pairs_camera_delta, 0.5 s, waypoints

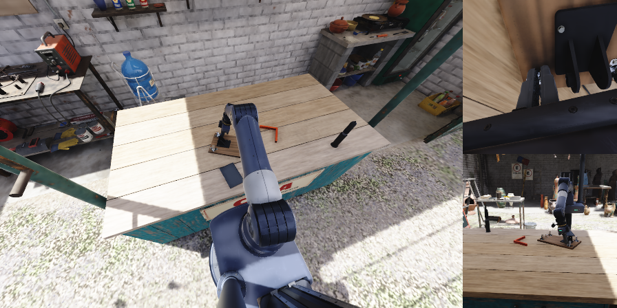R -64 -135 1073, -29 54 79, -2 82 -57, 6. Base. Camera 1604, 0 -57 -82

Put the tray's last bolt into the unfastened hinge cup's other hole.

position x=+0 y=+3 z=+3 grip=-6 | base forward=+0 left=+0 turn_left=+0.0
